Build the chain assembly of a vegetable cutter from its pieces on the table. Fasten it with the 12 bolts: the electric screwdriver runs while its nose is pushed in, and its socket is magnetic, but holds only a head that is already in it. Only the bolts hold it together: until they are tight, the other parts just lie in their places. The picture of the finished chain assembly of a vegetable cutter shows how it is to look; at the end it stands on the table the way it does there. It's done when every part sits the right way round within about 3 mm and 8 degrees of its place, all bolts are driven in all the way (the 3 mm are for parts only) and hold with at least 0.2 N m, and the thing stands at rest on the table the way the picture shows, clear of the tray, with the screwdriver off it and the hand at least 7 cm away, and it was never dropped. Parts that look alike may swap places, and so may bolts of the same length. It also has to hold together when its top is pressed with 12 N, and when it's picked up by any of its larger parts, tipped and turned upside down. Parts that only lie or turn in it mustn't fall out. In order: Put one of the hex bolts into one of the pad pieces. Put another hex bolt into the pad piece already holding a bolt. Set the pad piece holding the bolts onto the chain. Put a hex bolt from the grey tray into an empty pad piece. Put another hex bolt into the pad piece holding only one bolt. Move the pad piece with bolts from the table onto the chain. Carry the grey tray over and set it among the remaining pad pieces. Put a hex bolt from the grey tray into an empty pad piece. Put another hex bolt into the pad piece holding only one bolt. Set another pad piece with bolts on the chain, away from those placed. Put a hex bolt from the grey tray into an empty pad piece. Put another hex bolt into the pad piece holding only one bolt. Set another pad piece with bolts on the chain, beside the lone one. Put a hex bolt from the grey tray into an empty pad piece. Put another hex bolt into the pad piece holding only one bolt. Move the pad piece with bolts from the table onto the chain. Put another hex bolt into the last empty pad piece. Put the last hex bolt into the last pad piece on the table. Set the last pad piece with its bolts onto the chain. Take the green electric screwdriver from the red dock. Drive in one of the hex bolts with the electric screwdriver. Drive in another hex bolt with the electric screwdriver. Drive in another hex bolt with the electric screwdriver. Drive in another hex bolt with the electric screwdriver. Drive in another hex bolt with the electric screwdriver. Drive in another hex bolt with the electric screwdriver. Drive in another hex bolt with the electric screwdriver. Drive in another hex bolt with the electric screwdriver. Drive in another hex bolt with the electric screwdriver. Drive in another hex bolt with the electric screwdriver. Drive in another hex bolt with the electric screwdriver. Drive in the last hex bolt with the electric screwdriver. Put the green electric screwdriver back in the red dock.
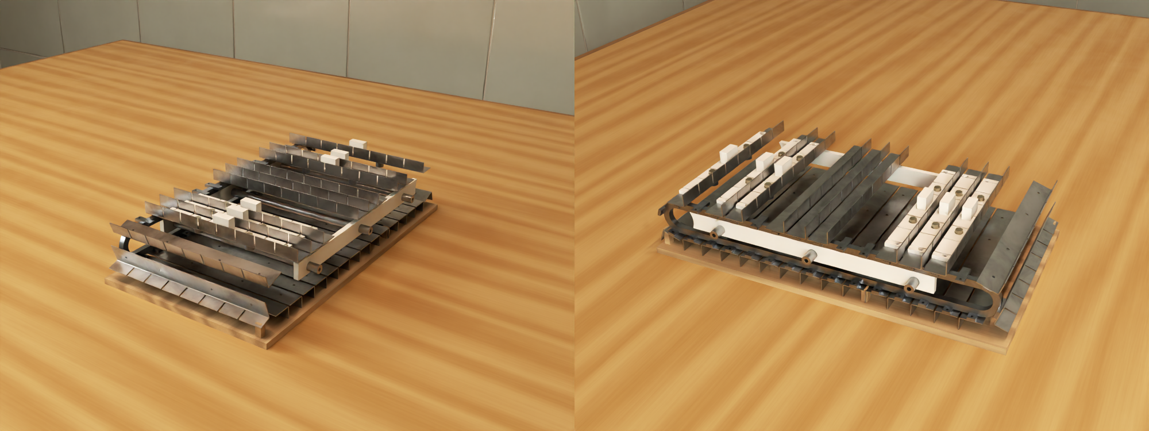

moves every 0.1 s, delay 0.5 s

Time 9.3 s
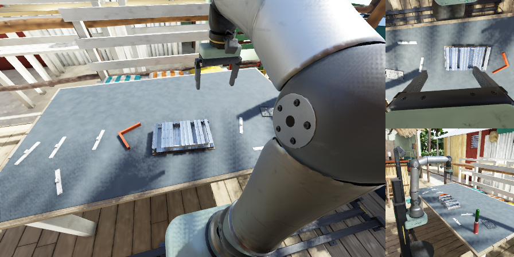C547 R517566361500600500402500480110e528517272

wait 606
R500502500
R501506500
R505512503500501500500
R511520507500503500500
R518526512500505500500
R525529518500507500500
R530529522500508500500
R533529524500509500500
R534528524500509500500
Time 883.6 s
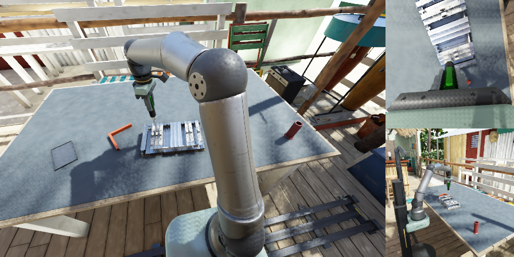C547 R451602377499600500488500401027e508530308

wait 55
R500503500
R500498501
R501491501
R504483500
R512473499
R525474500
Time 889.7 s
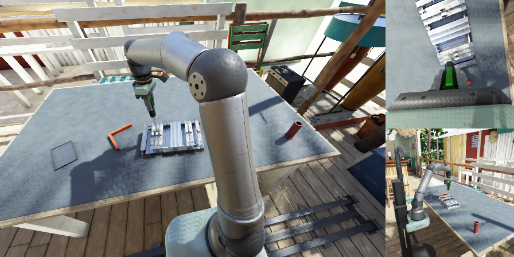C547 R451602377499600500488500401027e508530308

R538478501
R546482500
R549485500
R551488500
R552490500
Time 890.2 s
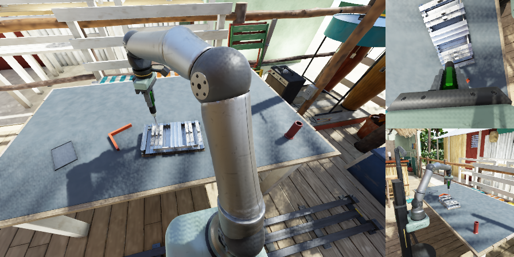C547 R453595377499600500489500401027e510529307

R552492500
R551494500
R552494501
R551494501
R551495500
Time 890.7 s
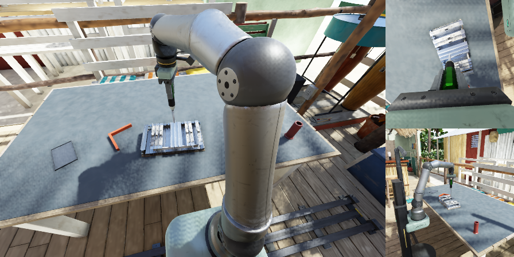C547 R478586377499600500488500401027e520523297

R551494500
R553494500
R554495500
R553495500
R551496501
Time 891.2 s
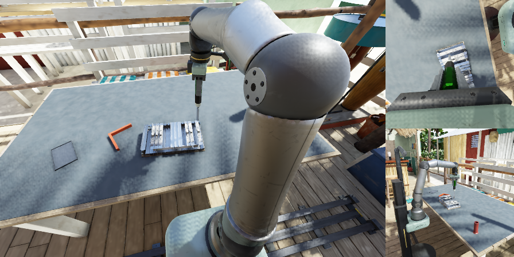C547 R510582377499600500489500401027e528520288

R551497501
R551499501
R551499501
R551499501
R552499500
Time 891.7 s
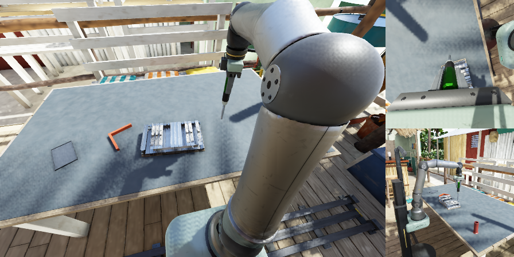C547 R536580377499600500489500401027e532520287

R552499500
R552500500
R552500500
R553499500
R553499501
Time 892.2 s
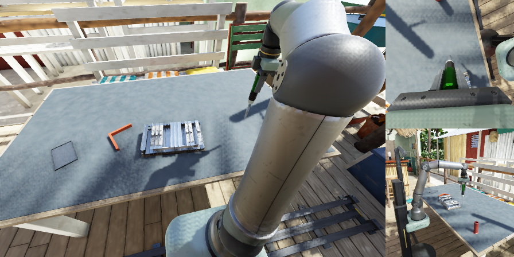C547 R565579378499600501488500401027e537521292

R553500501
R553501500
R552501500
R549503501
R543505501
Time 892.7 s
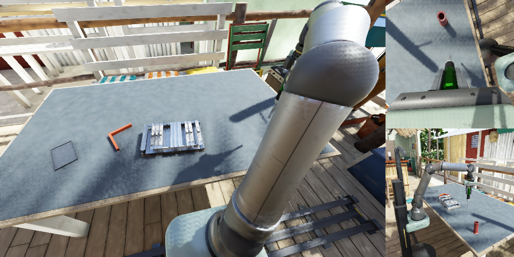C547 R594579378499600501489501401027e548526301

R534508500
R522511499
R511515499
R504522500
R501527500
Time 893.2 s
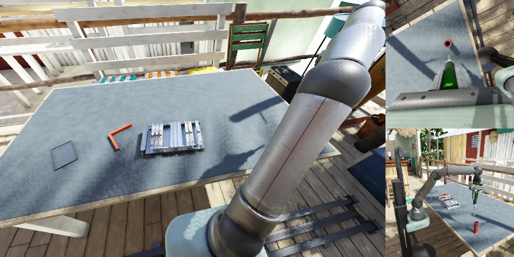C547 R623580379499600501489501401027e564537312

R500530499
R500531499
R499531500
R499530500
R499525499
